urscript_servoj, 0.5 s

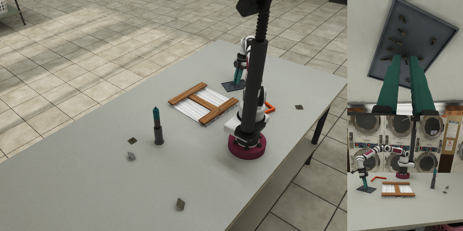R joints 55 71 45 -16 87 -161, 328 -410 28, 4 21 -98, -97 23 0, 13. Camera -442 906 975, 55 -55 -62, -73 -68 -5
servoj([0.9678, 1.2371, 0.7813, -0.2819, 1.5135, -2.8054])
rq_move(213)

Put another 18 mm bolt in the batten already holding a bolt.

servoj([0.9678, 1.2625, 0.7716, -0.2718, 1.4899, -2.7987])
